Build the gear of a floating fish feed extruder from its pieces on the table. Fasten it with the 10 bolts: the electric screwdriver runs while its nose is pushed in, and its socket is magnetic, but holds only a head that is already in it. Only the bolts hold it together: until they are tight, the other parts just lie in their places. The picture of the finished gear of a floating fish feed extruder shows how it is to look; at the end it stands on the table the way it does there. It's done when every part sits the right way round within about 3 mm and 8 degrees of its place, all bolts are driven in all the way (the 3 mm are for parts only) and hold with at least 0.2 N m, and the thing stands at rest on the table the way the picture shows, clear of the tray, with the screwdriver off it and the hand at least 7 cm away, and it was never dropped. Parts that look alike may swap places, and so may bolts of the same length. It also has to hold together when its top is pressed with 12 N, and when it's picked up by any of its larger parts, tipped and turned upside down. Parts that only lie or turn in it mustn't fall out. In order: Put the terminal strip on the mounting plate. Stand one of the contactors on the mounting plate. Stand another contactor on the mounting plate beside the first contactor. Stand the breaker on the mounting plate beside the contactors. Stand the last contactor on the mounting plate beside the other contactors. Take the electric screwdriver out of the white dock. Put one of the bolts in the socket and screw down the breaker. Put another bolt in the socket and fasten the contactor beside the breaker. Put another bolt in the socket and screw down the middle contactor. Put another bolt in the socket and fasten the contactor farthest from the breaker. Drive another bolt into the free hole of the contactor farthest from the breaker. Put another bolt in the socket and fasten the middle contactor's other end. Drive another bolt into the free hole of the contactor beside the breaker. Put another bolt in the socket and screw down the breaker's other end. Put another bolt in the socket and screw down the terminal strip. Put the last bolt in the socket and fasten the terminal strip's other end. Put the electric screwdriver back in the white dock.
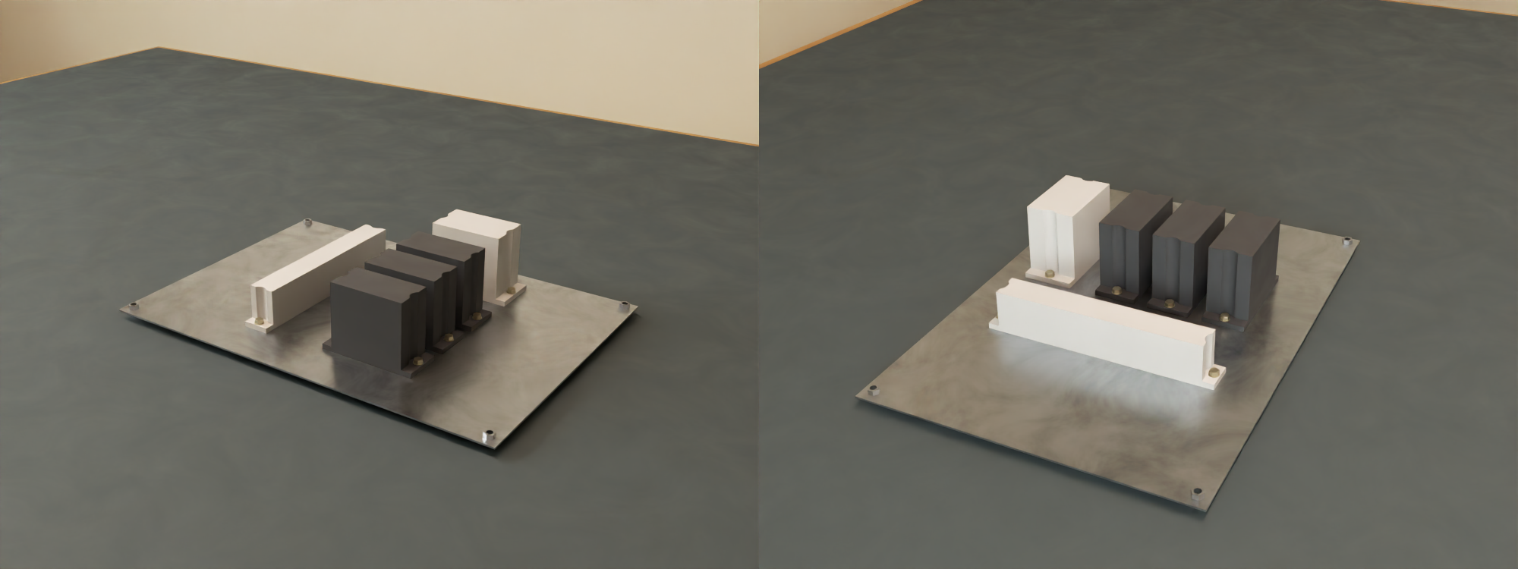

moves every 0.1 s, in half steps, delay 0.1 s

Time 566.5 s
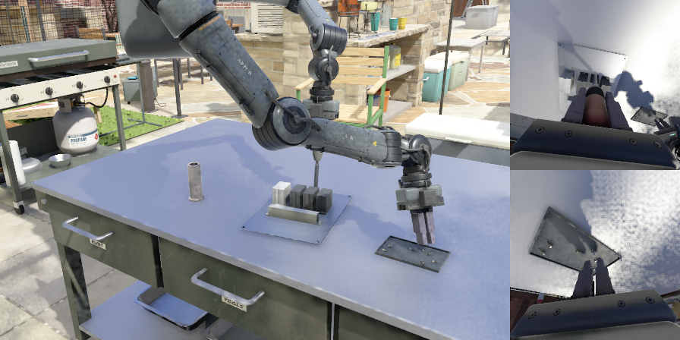C522 R596646493510591459597500526010e511569481 L542612573494599487590500456034e536512647

hold
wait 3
L499500498
L498504491
L499506489
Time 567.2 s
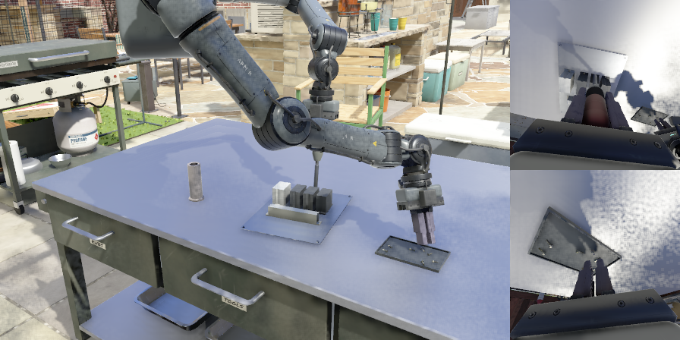C522 R596646493510591459597500526010e511569481 L542612572494599487590500456034e536512647

L498504491
L499502496
L501502498
L502504499
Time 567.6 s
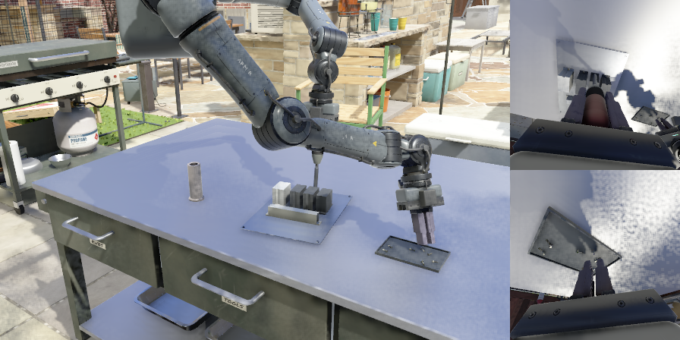C522 R596646493510591459597500526010e511569481 L541614570494599487590500456034e537513645

L502504501
L501502502
L501502504
hold
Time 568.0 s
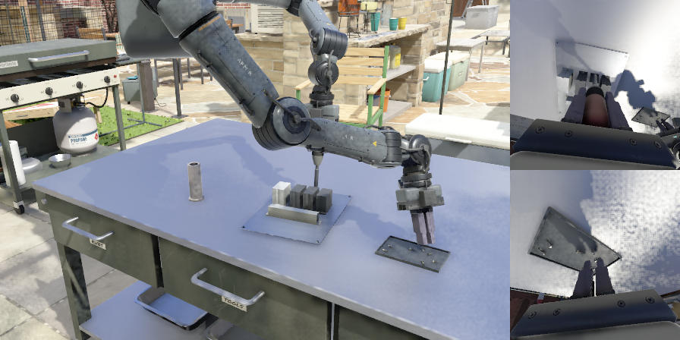C522 R596646493510591459597500526010e511569481 L542615571494599487590500456034e536514646

L503500503
L500498500504500499500
L496498493509500496500
L495498486512500495500
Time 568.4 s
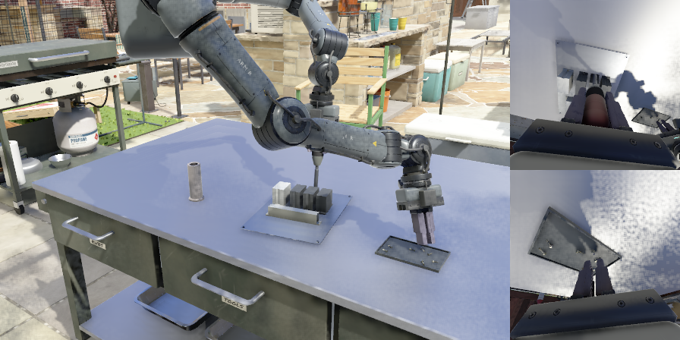C522 R596646493510591459597500526010e511569481 L541615570495599490590500456034e538514643

L494498484512500495500
L495498488507500496500
hold
hold
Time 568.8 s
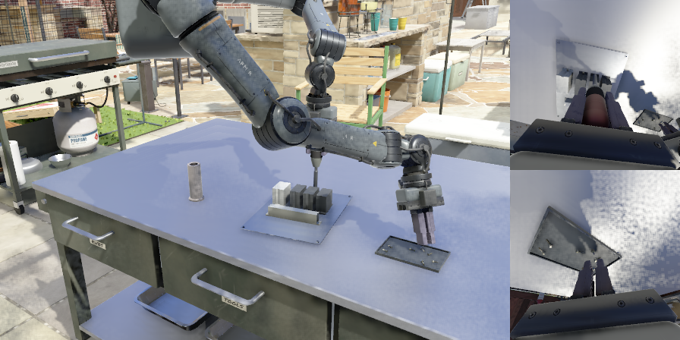C522 R596646493510591459597501526010e511569481 L540615568498600495590500456034e540514637

hold
hold
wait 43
R500502500
R500510500 L500502500
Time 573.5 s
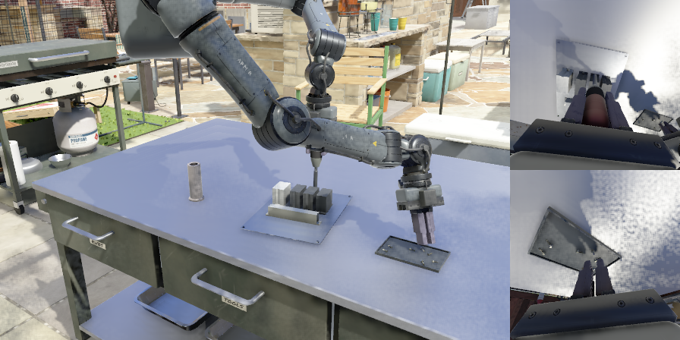C522 R596646493510591459597501526010e511569481 L540615568497600495590500456034e540514638

R500516500500498500500 L499504498502500501500
R500516500 L499506498
R501512498 L500506500
R502510501 L499504502
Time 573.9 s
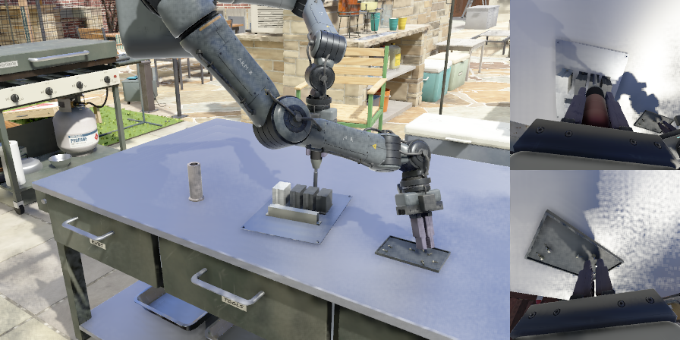C522 R596650493511591459596501527010e512568483 L540616567497600496590501456034e541515636

R502508501500500500497 L499506502
R500506500
L499506502
hold
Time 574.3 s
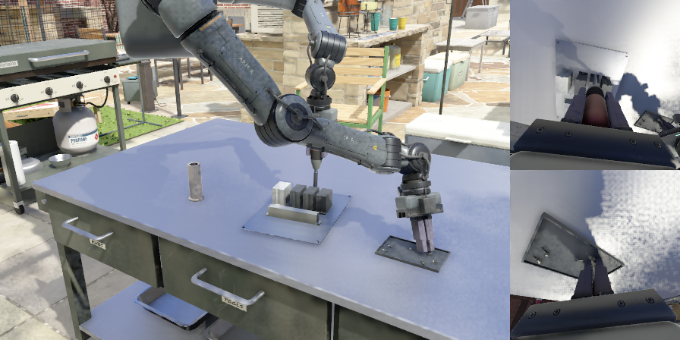C522 R596651493511591459596501527003e513568484 L540616567497600496590501456034e540515637

L499504502501500498500
hold
L500506500
hold
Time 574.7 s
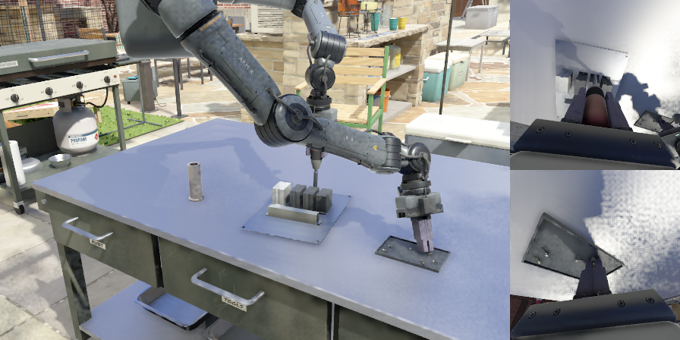C522 R596651493511591459596501527003e512568484 L540616567497600496590501456034e540515637

hold
R499500502506500502500
R499500504512500503500 L499506502
R499500504514500504500
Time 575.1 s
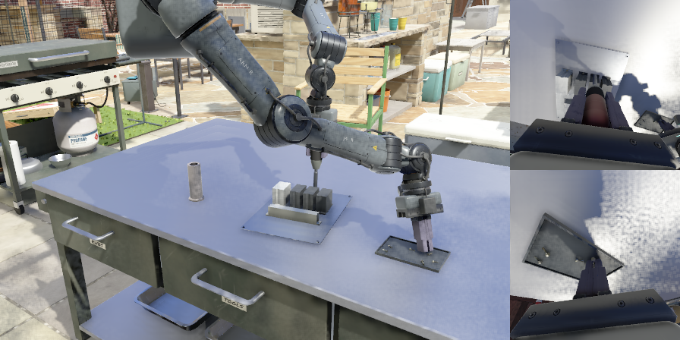C522 R596651494510592463596501527003e512568483 L540616567497600496590501456034e540515637

R498502506515500504500
R498502508515500504500 L500506500
R498500506515500504500
R499500504515500504500
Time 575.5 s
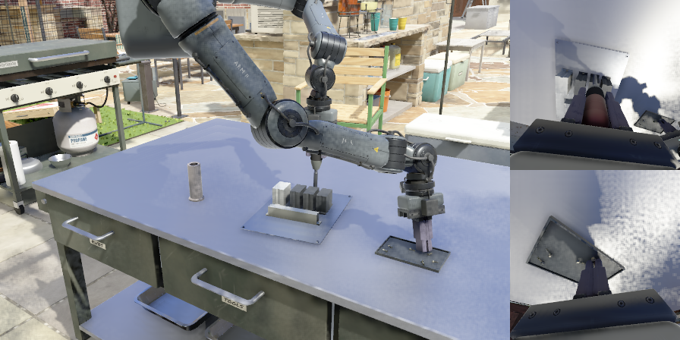C522 R596651495507596474596500527003e510570483 L540617567497600496590501456034e540515637

R497502503515500504500 L500506500
R497502505514500504500
R499502504512500503500 L498506499
R501500504508500502500
